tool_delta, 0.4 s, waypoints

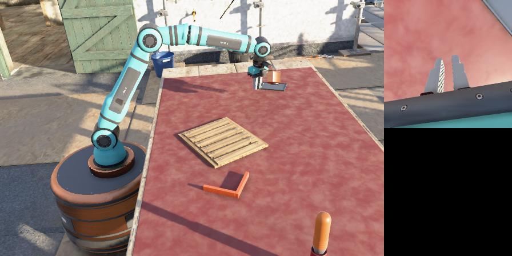R 285 767 1751, -7 99 10, 85 1 53, 15. Base. Camera 832, -4 49 87, 100 8 0

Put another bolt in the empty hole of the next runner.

R559581512495490557500 B500500500
